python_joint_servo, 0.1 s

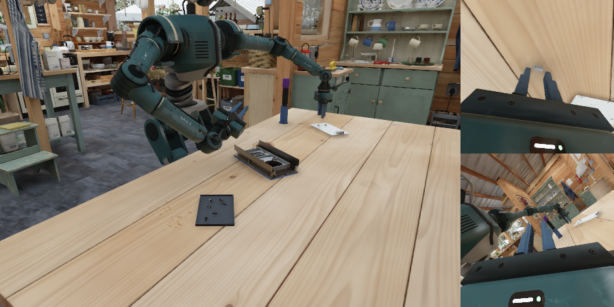R joints 57 58 -103 93 23 74 -116, 368 -139 194, 0 93 37, 87 19 -46, 16. L joints 79 67 -115 53 -71 60 34, 428 606 28, 0 0 -100, 79 -62 0, 28. Torso joints 400. Base. Camera 935 -1063 436, -52 77 -36, 83 56 0
right.servo_j([0.988, 1.018, -1.806, 1.626, 0.405, 1.288, -2.023])
right.gripper.move(0.016)
left.servo_j([1.382, 1.171, -2.006, 0.931, -1.236, 1.047, 0.591])
left.gripper.move(0.028)
torso.move(0.400)
base.move(0.000, 0.000, 0.000)

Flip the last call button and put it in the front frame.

left.servo_j([1.361, 1.161, -2.004, 0.916, -1.225, 1.033, 0.583])
